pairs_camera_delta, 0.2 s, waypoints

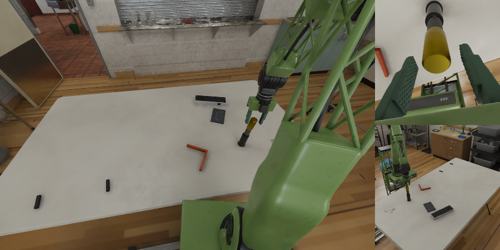R 343 -13 735, -2 76 65, 100 5 -3, 60. Base. Head 2 48. Camera 747, 0 -67 -74

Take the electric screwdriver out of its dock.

position x=+1 y=+15 z=+20 rotation rx=+0.2 ry=+0.0 rz=+0.0 | base forward=+0 left=+0 turn_left=+0.0
